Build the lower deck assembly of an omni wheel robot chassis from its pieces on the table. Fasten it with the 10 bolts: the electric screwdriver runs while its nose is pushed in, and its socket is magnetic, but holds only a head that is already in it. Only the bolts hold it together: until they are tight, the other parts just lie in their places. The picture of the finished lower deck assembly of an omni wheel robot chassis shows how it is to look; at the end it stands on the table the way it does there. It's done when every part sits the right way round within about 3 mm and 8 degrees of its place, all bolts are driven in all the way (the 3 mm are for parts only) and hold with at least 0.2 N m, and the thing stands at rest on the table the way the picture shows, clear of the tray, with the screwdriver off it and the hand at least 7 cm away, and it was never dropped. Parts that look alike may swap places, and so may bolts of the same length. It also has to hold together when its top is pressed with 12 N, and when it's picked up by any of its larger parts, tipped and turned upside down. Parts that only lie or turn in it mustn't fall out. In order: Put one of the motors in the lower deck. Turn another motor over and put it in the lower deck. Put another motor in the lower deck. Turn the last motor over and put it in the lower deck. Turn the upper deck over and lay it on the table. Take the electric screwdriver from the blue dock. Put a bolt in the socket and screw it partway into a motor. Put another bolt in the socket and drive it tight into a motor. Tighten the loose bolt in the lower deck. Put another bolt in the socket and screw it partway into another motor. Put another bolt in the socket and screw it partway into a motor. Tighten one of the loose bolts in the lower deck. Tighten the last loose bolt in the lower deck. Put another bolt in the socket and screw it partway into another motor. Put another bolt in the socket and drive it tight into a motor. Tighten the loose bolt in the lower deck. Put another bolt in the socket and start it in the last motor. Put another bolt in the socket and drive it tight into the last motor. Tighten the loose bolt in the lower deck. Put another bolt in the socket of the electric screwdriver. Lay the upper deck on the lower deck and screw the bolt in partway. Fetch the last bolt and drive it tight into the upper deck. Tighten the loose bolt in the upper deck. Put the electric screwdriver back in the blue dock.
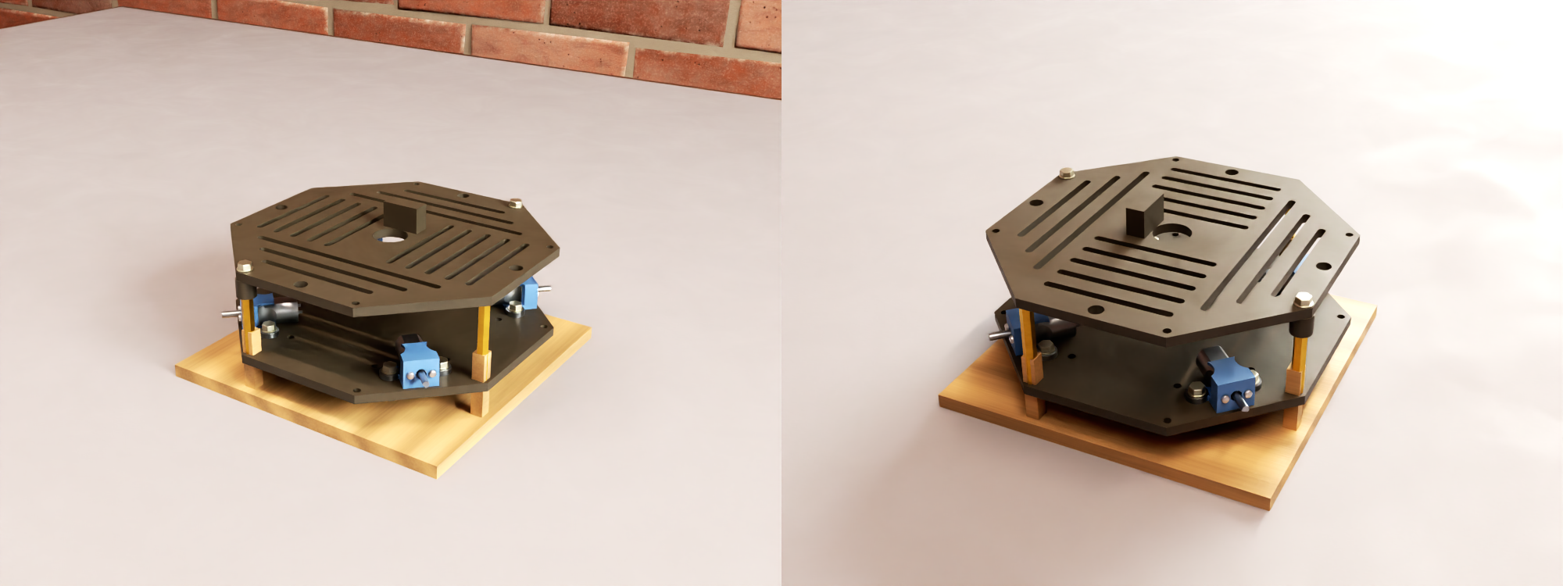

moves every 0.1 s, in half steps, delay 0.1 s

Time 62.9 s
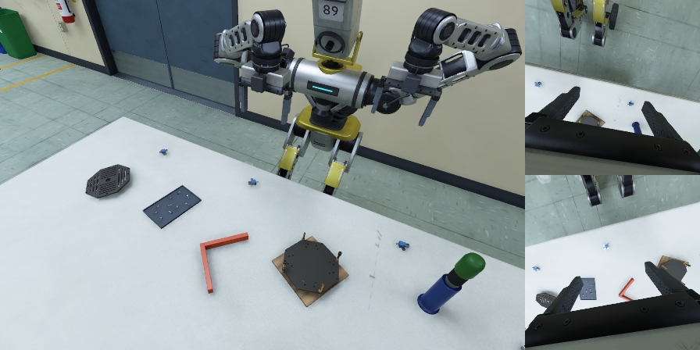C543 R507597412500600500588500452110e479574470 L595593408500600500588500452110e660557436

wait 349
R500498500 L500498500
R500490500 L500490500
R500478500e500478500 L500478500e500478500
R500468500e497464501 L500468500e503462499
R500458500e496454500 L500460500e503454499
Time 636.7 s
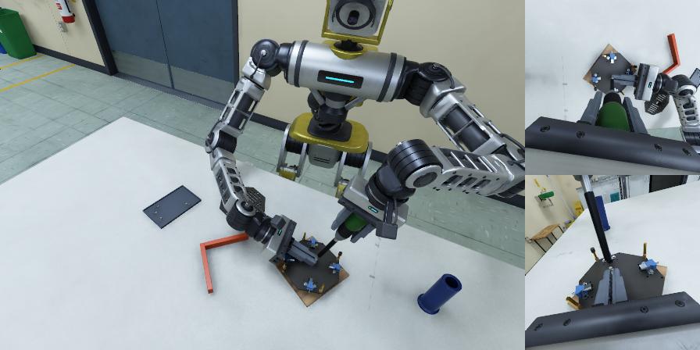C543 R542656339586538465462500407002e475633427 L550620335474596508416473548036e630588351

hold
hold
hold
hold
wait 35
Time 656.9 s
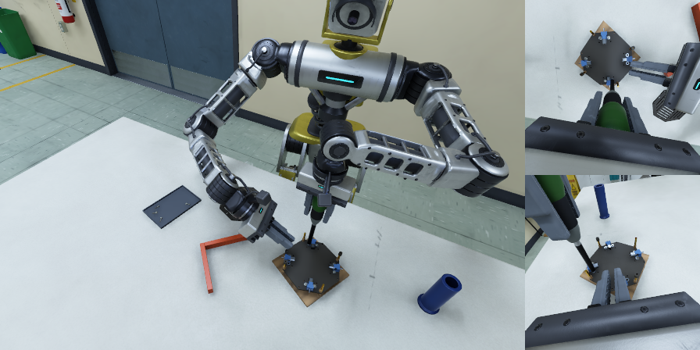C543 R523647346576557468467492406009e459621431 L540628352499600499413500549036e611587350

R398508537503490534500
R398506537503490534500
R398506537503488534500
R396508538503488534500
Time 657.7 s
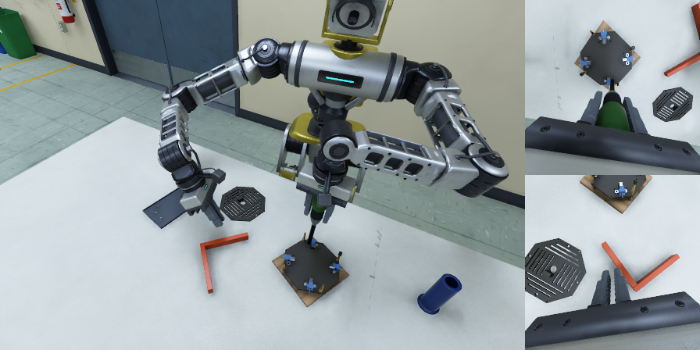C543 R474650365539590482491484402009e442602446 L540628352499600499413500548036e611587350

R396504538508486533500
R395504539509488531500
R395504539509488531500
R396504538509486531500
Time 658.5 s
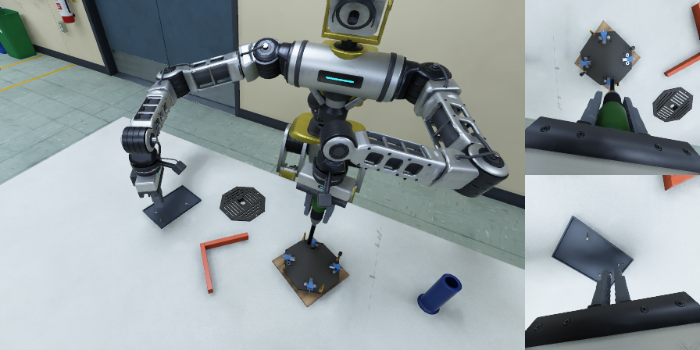C543 R433651380500600498514498401009e439594453 L540628352499600499413500548036e611587350

R491528504
R500516500502500501500
L500504500
R501500498 L500500500
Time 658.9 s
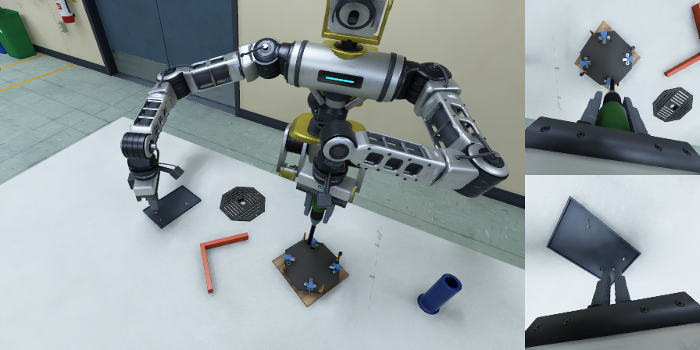C543 R431656381497600500516500401009e439595453 L540628352499600499413500548036e611587350

L500498500
hold
hold
hold
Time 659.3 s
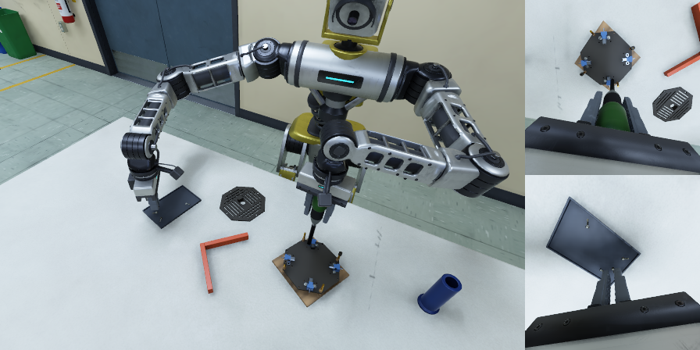C543 R431656381496600500516501401009e439595453 L540628352499600499413500549036e611587350

hold
Le501490498
hold
L500506500
L500510500
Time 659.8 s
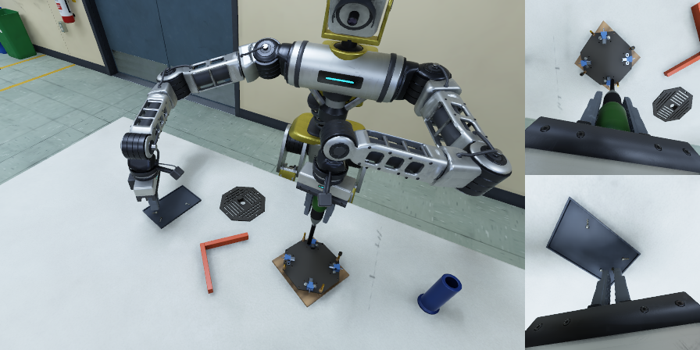C543 R431656381497600500516501401009e439595453 L540628352499600499413500549036e611586350

L497510501499500497500
L495508501499500495500
L495508501499500495500
L495508501499500495500
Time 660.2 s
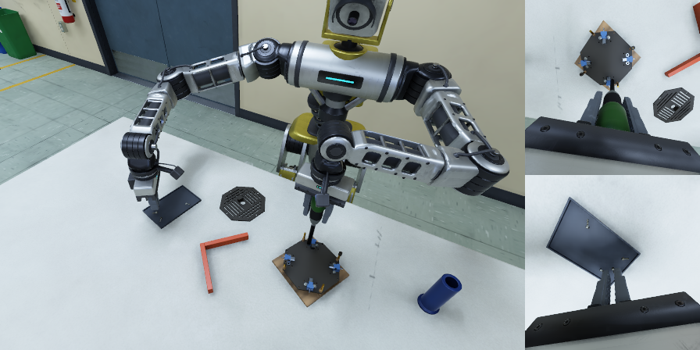C543 R431656381496600500516500401009e439595453 L539628353501600498413502548036e610586350

L495508501499500495500
L493508500499500495500
L496508500500500496500
hold
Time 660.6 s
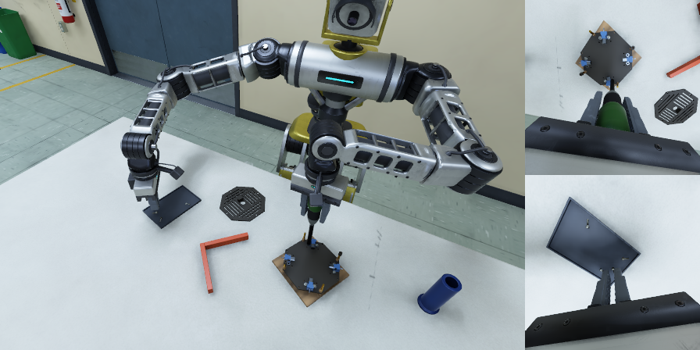C543 R431656381496600500516500401009e439595453 L538629353506600498413506548036e606585350

hold
hold
hold
L500508500
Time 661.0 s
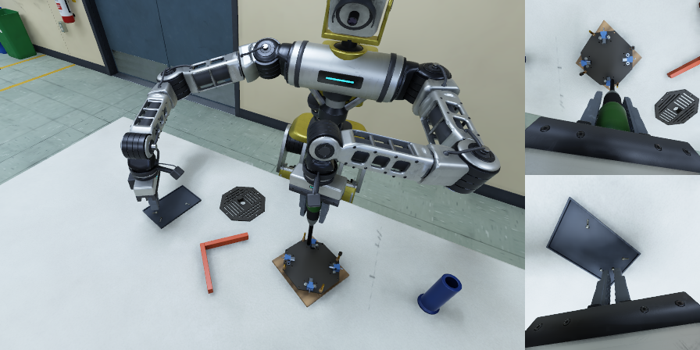C543 R431656381496600500516500401009e439595453 L538629353506600498413507548036e605585350

hold
hold
L500508500
hold
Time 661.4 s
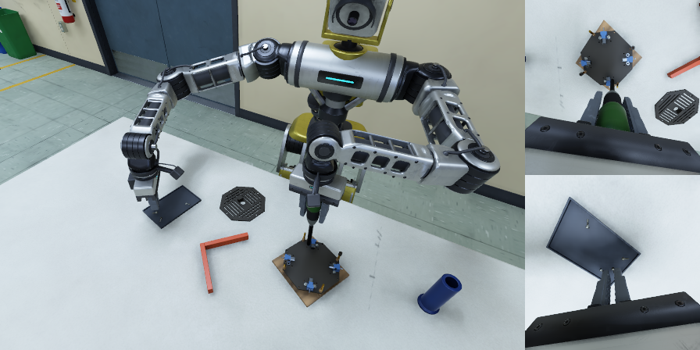C543 R431656381497600500516500401009e439595453 L538629353506600498413507548036e605585350

hold
L500508500
hold
hold
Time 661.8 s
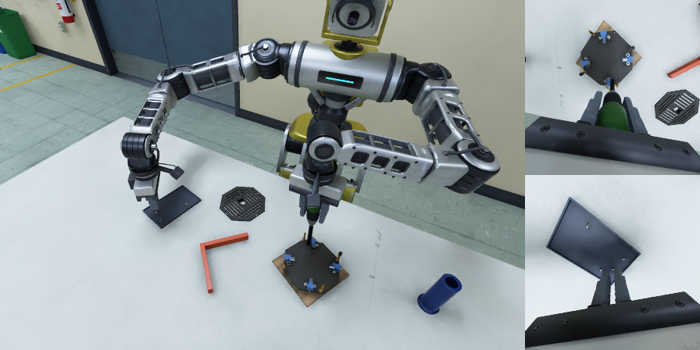C543 R431656381496600500516500401009e439595453 L538629353507600498412507548036e605585350

hold
hold
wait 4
L500504500
L500502500
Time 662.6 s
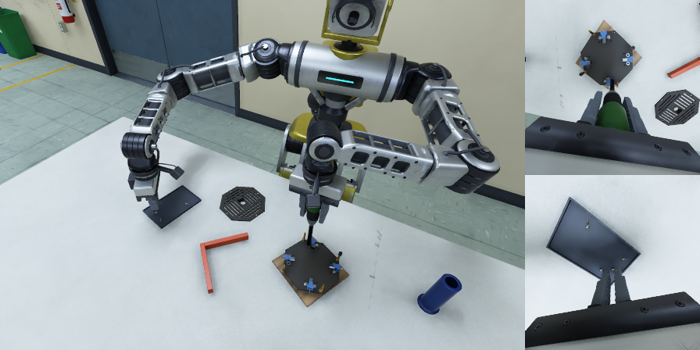C543 R431656381496600500516500401009e439595453 L538629353507600498413507548036e605585350

L500498500
L500496500
hold
hold
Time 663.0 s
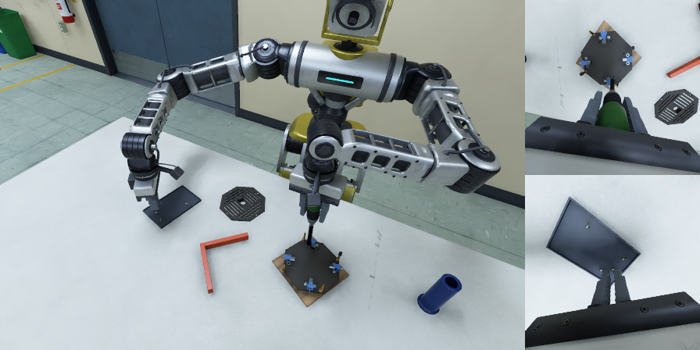C543 R431656381497600500516501401009e439595453 L538628353506600498413507548036e605585350

hold
hold
Le503488499
hold
hold
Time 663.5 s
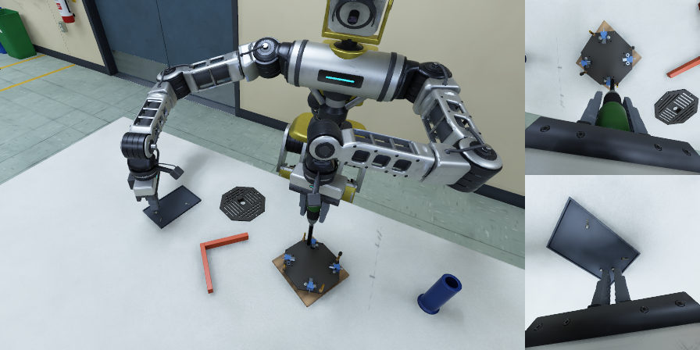C543 R431655381497600500516500401009e439595453 L538628353506600498413506548036e606584350

hold
hold
hold
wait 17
R500500507499510502500
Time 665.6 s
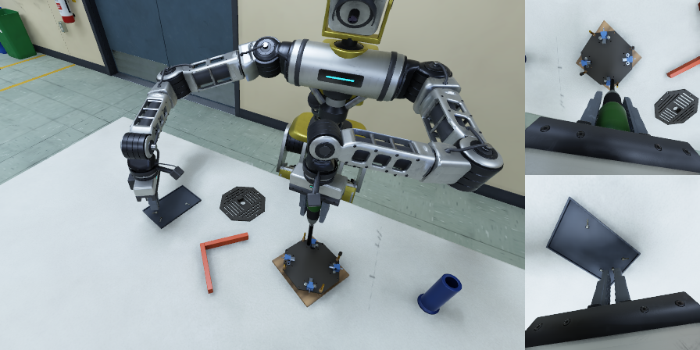C543 R431656381497600500516501401009e439595453 L538628353506600498413507548036e606583350

R499500521499526502500
R498500527500532500500
R497502524500530500500
R500502516500520500500
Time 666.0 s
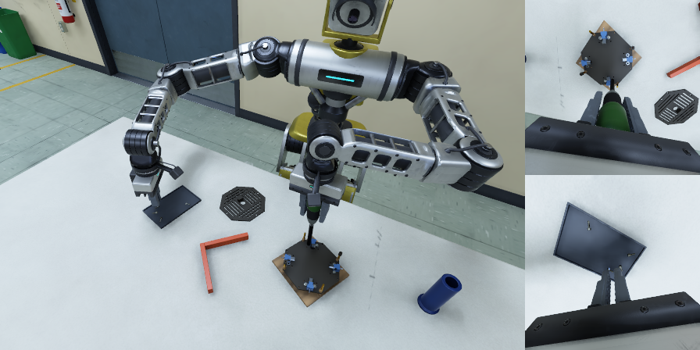C543 R430656386496600500495500400009e438593457 L538628353506600498413507548036e606583350

hold
hold
R500500500
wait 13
R500504500
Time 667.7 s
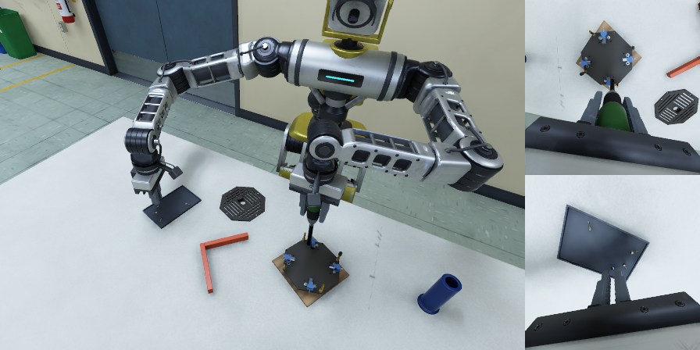C543 R430656387496600501491500400009e438593458 L538628353506600498413507548036e606583350

R500518500
R502528501
R502526501498500499500
R500520500
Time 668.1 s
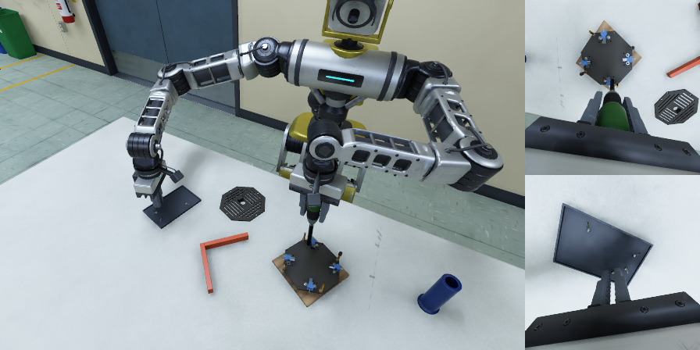C543 R431660387496600501491500400009e438594458 L538628353506600498413507548036e606583350

R498516499
R498512499
R500506500
R500506500500500500497
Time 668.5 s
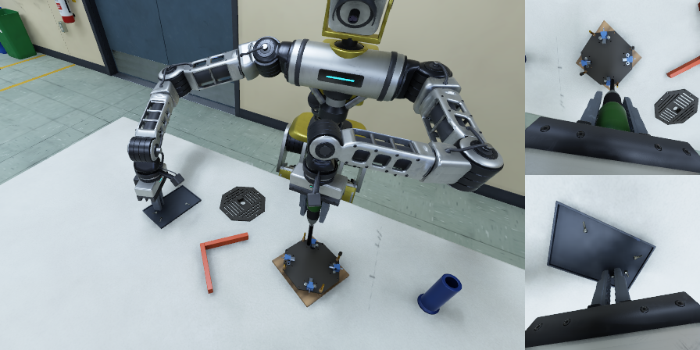C543 R430663387496600500491499400009e439595457 L538628353506600498413506548036e606583350

hold
hold
hold
R501502503
R505494503
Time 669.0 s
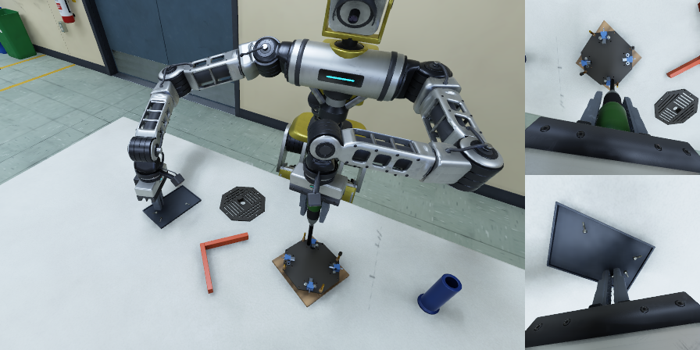C543 R430663386496600499491499400006e439595457 L538628353506600498413506548036e606583350

R512488503
R518490501
R521502501
R513512501
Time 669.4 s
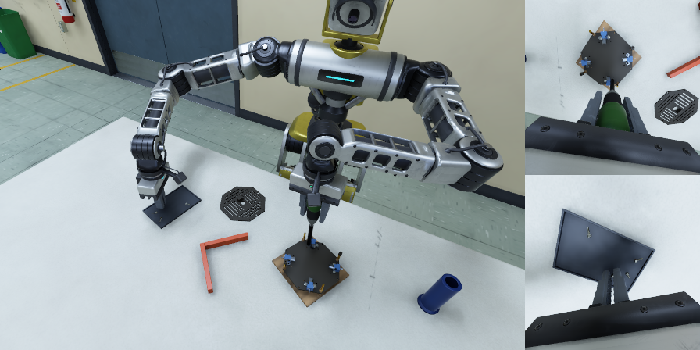C543 R433661387496600500491499400006e438594458 L538628353506600498413506548036e606583350

R504514500
hold
R500506500502500501503
hold
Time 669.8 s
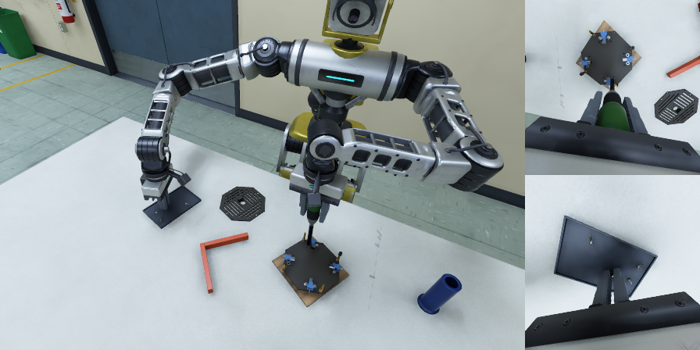C543 R435662387496600499491499400006e439595458 L538628353506600498413506548036e606583350

R499498502501500498500
R493482503
R487466502
R481466500
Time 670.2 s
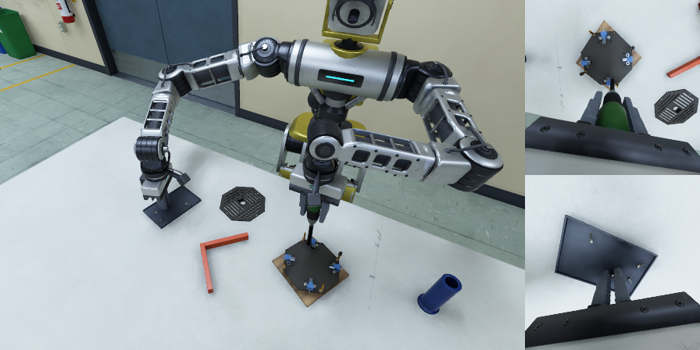C543 R434661387496600500491500400008e439595458 L538628353506600498413507548036e606583350

R480476502
R487488502
hold
hold
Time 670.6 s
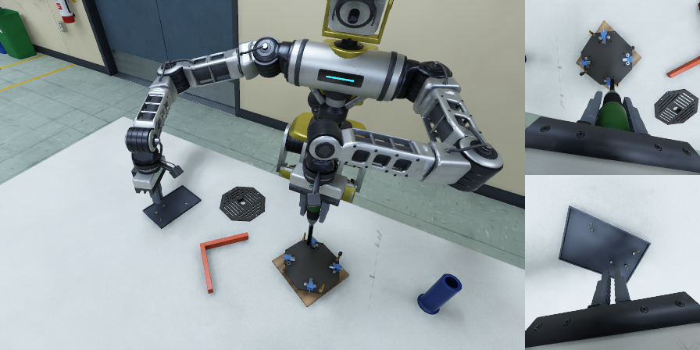C543 R431656387496600500491500400008e438593459 L538628353506600498413507548036e606583350

hold
Re502516501
hold
hold
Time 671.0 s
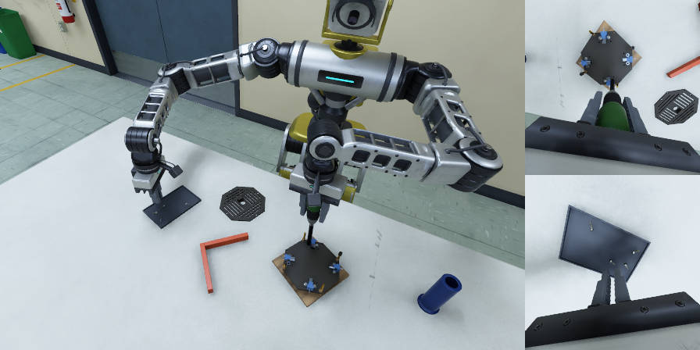C543 R430656387496600500491500400008e438594459 L538628353506600498413507548036e606583350

hold
hold
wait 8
R500502500500498500500
R501508498500486500500
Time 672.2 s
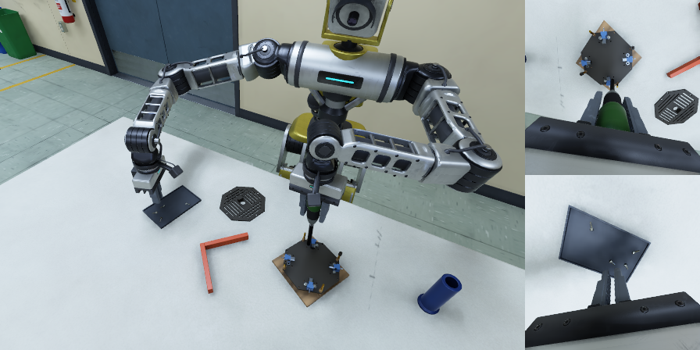C543 R431656387496600500491500400008e438595459 L538628353506600498413507548036e606584350

R502514497500474500500
R500516496500468500500
R500518496500468500500
R500518496500476500500
